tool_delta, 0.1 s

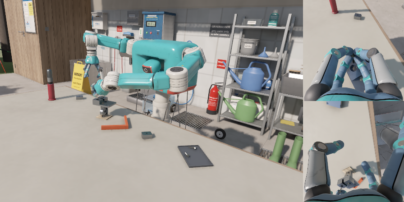R -359 291 1345, 1 100 0, 98 -1 -21, 54, tips 0 -33 123, 96 0 109, 0 34 123, -96 0 108. L -278 324 1109, -55 46 70, 36 -63 69, 6, tips 0 9 123, 9 0 123, 0 -10 123, -10 0 123. Base. Camera 470, 2 31 95, 100 -6 0

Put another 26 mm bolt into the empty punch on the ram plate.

R500500500500500500499i500500500m500500500r501500501 L497496500505495500494t500496498i493499497m501508496r506499497 B500500500
